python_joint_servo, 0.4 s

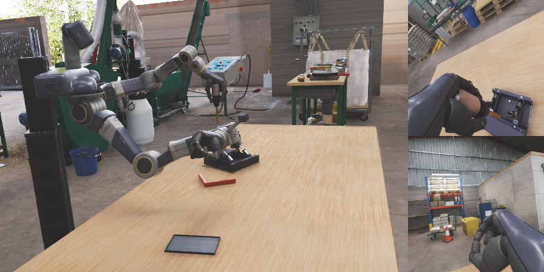R joints 35 55 -15 53 -83 -106 116, 411 -657 267, -20 -88 -43, -80 -11 60, 0, tips 18 40 106, 19 53 107, 7 43 68, -10 41 60, -21 41 55. L joints 15 100 -68 65 65 -85 38, 631 42 325, 1 1 -100, -98 17 -1, 27, tips 14 -24 125, 23 -66 125, 6 -65 125, -10 -43 56, -21 -42 51. Torso joints 507. Base. Camera 183 -1668 580, 21 95 -23, 97 -23 -6
right.servo_j([0.613, 0.956, -0.255, 0.922, -1.450, -1.849, 2.018])
right.gripper.move(0.000)
right.move_thumb(0.018, 0.040, 0.106)
right.move_index(0.019, 0.053, 0.107)
right.move_middle(0.007, 0.043, 0.068)
right.move_ring(-0.010, 0.041, 0.060)
right.move_little(-0.021, 0.041, 0.055)
left.servo_j([0.262, 1.737, -1.183, 1.136, 1.137, -1.480, 0.656])
left.gripper.move(0.027)
left.move_thumb(0.014, -0.024, 0.125)
left.move_index(0.023, -0.066, 0.125)
left.move_middle(0.006, -0.065, 0.125)
left.move_ring(-0.010, -0.043, 0.056)
left.move_little(-0.021, -0.042, 0.051)
torso.move(0.507)
base.move(0.000, 0.000, 0.000)

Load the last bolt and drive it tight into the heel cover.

right.servo_j([0.631, 0.858, -0.433, 1.194, -1.524, -1.581, 1.562])
right.move_thumb(0.018, 0.041, 0.105)
right.move_index(0.019, 0.052, 0.107)
right.move_middle(0.007, 0.044, 0.067)
right.move_ring(-0.010, 0.042, 0.060)
left.servo_j([0.262, 1.739, -1.181, 1.135, 1.138, -1.482, 0.654])
left.gripper.move(0.012)
left.move_thumb(0.017, -0.046, 0.119)
left.move_index(0.022, -0.055, 0.122)
left.move_middle(0.006, -0.057, 0.122)
left.move_little(-0.021, -0.041, 0.051)
